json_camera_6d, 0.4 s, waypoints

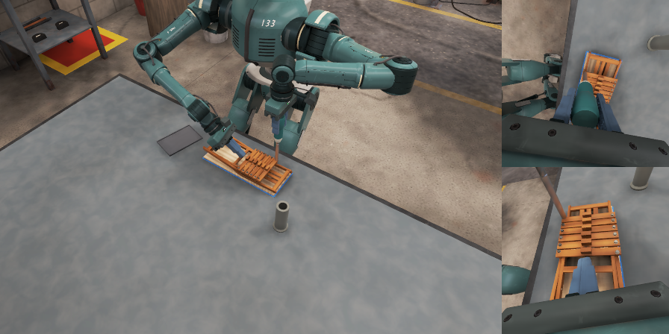R -34 -47 1215, 67 67 32, -41 69 -60, 0. L 89 -128 1083, 1 64 76, -56 64 -53, 34. Base. Camera 1704, 0 -65 -76
{"right": {"position": [-0.034, -0.047, 1.215], "rotation": [0.621, -0.267, -0.737, -0.409, 0.692, -0.595], "gripper": 0.000}, "left": {"position": [0.089, -0.128, 1.083], "rotation": [0.828, 0.425, -0.366, -0.560, 0.636, -0.531], "gripper": 0.034}, "base": [0.000, 0.000, 0.000]}

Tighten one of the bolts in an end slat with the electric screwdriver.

{"right": {"position": [-0.035, -0.045, 1.218], "rotation": [0.624, -0.263, -0.736, -0.408, 0.694, -0.593], "gripper": 0.000}, "left": {"position": [0.089, -0.125, 1.088], "rotation": [0.833, 0.421, -0.359, -0.553, 0.638, -0.536], "gripper": 0.000}, "base": [0.000, 0.000, 0.000]}
